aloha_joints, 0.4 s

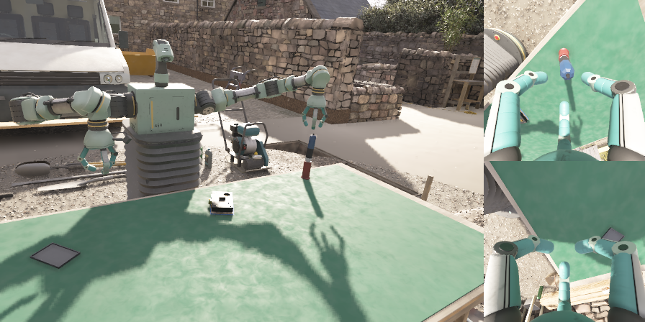R joints 98 63 -83 113 -126 127 -122, 428 -334 202, 0 0 -100, 61 -79 0, 36, tips 0 -26 133, 22 13 133, -22 13 133. L joints 142 75 -124 65 -140 140 11, 380 653 285, 1 0 -100, 21 98 0, 61, tips 0 38 146, 33 -19 146, -34 -19 146. Torso joints 280. Base. Camera 1522 -455 650, -80 49 -35, 50 86 7
[2.474, 1.313, -2.165, 1.137, -2.444, 2.440, 0.189, 0.43, 0.000, 0.038, 0.146, 0.033, -0.019, 0.146, -0.034, -0.019, 0.146, 1.719, 1.094, -1.446, 1.969, -2.201, 2.223, -2.122, 0.25, 0.000, -0.026, 0.133, 0.022, 0.013, 0.133, -0.022, 0.013, 0.133, 0.280, 0.000, 0.000, 0.000]

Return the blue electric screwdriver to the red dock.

done
